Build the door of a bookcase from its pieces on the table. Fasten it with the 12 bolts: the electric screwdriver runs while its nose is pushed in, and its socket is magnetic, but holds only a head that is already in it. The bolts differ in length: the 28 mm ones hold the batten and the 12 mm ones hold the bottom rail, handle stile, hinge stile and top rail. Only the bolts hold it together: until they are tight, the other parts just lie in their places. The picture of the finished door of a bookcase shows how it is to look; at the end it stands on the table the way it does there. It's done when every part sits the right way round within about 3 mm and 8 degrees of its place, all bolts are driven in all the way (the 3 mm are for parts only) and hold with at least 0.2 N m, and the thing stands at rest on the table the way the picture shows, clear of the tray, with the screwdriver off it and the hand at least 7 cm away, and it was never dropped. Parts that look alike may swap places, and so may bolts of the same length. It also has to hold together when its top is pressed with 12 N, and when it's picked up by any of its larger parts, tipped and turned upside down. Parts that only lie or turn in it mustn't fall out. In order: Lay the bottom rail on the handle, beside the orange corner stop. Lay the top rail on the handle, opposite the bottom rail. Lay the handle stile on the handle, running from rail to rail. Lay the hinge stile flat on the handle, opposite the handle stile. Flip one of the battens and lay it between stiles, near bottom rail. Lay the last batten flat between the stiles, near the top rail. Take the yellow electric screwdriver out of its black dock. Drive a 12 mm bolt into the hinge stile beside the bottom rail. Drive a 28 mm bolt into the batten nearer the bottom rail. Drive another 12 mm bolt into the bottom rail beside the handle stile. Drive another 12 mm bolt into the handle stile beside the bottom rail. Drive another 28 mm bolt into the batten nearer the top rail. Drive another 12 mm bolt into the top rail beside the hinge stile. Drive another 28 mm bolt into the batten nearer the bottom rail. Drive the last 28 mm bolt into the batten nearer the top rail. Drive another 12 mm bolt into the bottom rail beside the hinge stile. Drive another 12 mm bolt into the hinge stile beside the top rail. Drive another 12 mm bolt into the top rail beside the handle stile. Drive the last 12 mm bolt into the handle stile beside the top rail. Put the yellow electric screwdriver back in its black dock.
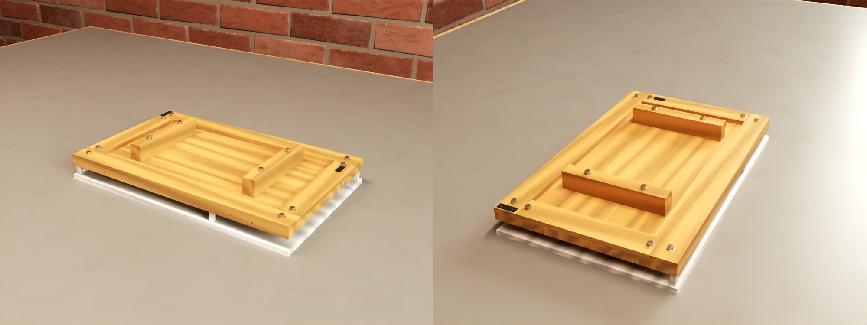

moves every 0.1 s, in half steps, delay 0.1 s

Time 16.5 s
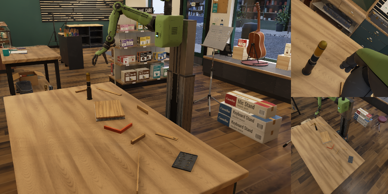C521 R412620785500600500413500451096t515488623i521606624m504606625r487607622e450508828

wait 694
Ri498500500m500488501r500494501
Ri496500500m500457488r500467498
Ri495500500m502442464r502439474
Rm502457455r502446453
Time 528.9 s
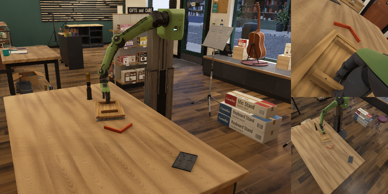C521 R435674703501600498523498403011t515533625i523560626m506559626r490543556e454569759

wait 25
Ri500494498
hold
hold
hold
hold
hold
hold
hold
hold
hold
hold
hold
hold
hold
hold
hold
hold
hold
hold
hold
hold
hold
hold
R500500500497500499500
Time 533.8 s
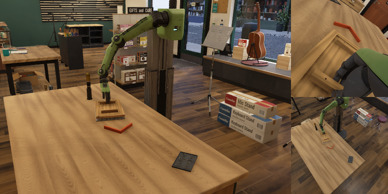C521 R435674703501600498523498403011t515533625i524560626m506559626r490543556e454569759

R499500503497498497500
Rm499493496
R500502500498498501500
hold
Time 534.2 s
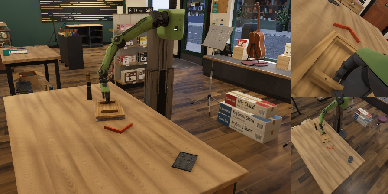C521 R434674703502600496524496403011t515533625i524560626m506559626r490543556e454570759

R502502499498500501500m500493497
R501502502
R501504502
R501502502498500501500
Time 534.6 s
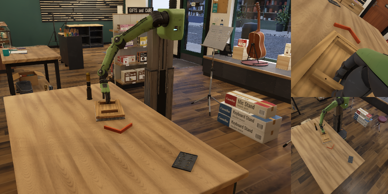C521 R435675703502600496524495403011t515533625i524560626m506559626r490543556e455571759

R500502500
hold
Ri499493497
hold
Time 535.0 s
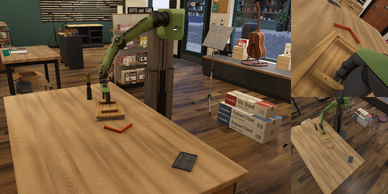C521 R435675703501600495525495403011t515533625i524560625m506559626r490543556e455571759

hold
Ri498494498
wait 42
Ri500494498
hold
hold
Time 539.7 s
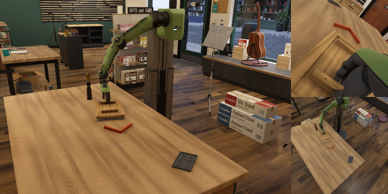C521 R435675703501600495525495403011t515533625i524560625m506559626r490543556e455571759

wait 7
R500498500
R500496500502500499500
R500494500
hold
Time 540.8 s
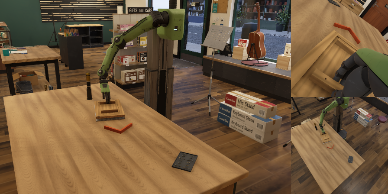C521 R434675703502600496524495403011t515533625i524560625m506559626r490543556e455571759

R500496500
R500496500500500500500m500494498
hold
hold
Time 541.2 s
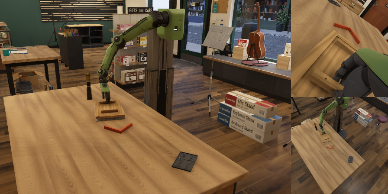C521 R434674703502600496525496403011t515533625i524560625m507560626r490543556e454570759

Rm499493497
hold
hold
hold
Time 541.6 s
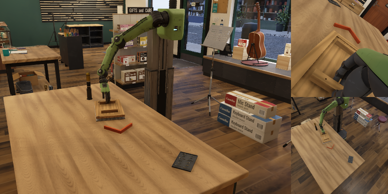C521 R434674703502600496525496403011t515533624i524560625m506560626r490543556e454570759

hold
Rt501513496
hold
hold
hold
Ri498494498
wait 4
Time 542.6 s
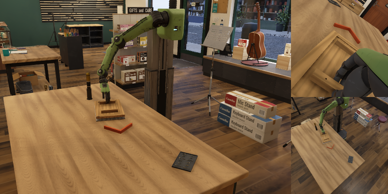C521 R434674703502600496525496403011t515533624i523560625m506560626r490543556e454570759

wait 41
R500500500503502501500
R502500499503504501500
R502500499503504501500
hold
R501502502
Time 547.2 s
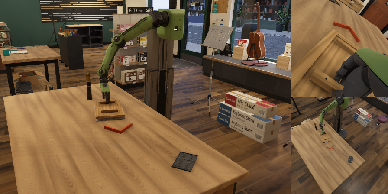C521 R435674703501600498523497403011t515533624i523560625m506560626r490543556e454569759

hold
R500504500
R502502499498500501500
R502504499
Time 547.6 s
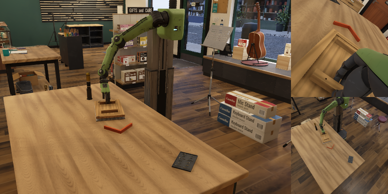C521 R435675703501600498522497403011t515533624i523560625m506560626r490543556e454570759

hold
R500502500
hold
Rm500492497
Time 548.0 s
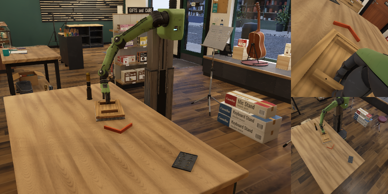C521 R435675703501600497522497403011t514533624i523560625m506560626r490543556e455570759

hold
hold
hold
hold
Ri500495499
hold
hold
hold
hold
hold
Rt502514496
hold
Ri499494498
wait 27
Rt502514496
hold
hold
hold
hold
hold
hold
hold
hold
hold
hold
hold
hold
hold
Rt502512496i499495498m499493497
Rt501505499i499498500m500497499
Rt500499500i500501500m500501500
Rt500498500i500502500m500502500
Rt500496500i500504500m500504500
